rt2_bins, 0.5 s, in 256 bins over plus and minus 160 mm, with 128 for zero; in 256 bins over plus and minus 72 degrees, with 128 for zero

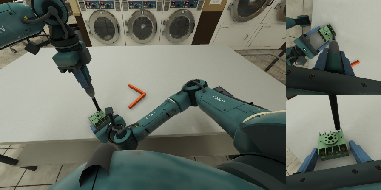R 408 77 19, 77 44 -46, 49 -87 0, 78. L 464 80 209, -1 -2 -100, 97 -25 0, 29. Base. Head -17 46. Camera 106 -24 457, 66 -21 -72, -30 -95 0

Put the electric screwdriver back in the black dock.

0 116 122 139 128 128 128 75 128 129 142 128 128 128 255 128 128 128 128 128
